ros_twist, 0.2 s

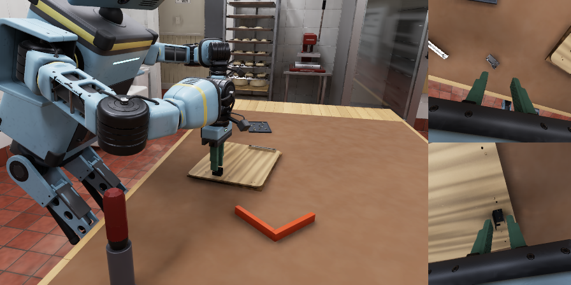R 492 -118 49, 0 -1 -100, -17 -98 0, 26. L 406 291 122, 0 0 -100, 10 -100 0, 41. Base. Camera 663 -942 426, -20 92 -35, 98 22 2

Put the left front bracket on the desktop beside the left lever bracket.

right_twist: {linear: {x: 0.001, y: -0.001, z: 0.107}, angular: {x: 0.00, y: 0.00, z: 0.00}}
right_gripper: {position: 0.026}
left_twist: {linear: {x: 0.001, y: 0.012, z: -0.029}, angular: {x: 0.00, y: 0.00, z: 0.67}}
left_gripper: {position: 0.041}
cmd_vel: {linear: {x: 0.000, y: 0.000}, angular: {z: 0.00}}
